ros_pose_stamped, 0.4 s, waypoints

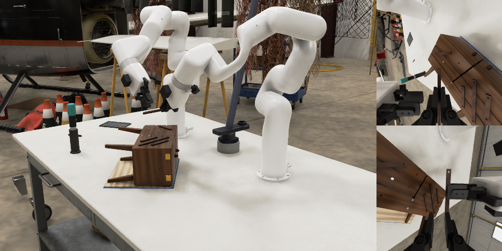R 404 -12 288, 0 71 -71, 0 71 71, 20. L 364 64 273, -1 -70 -71, 0 71 -70, 5. Camera 1191 1366 635, -56 -78 -27, -81 58 -2
right_pose: {position: {x: 0.4040, y: -0.0117, z: 0.2883}, orientation: {x: 0.000, y: -0.924, z: -0.383, w: 0.000}}
right_gripper: {position: 0.0200}
left_pose: {position: {x: 0.3641, y: 0.0641, z: 0.2726}, orientation: {x: 0.000, y: -0.925, z: 0.380, w: 0.005}}
left_gripper: {position: 0.0045}

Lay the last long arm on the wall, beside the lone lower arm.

right_pose: {position: {x: 0.4040, y: -0.0116, z: 0.2883}, orientation: {x: 0.000, y: -0.923, z: -0.384, w: 0.000}}
left_pose: {position: {x: 0.3677, y: 0.0410, z: 0.2664}, orientation: {x: 0.000, y: -0.924, z: 0.382, w: 0.000}}
left_gripper: {position: 0.0000}
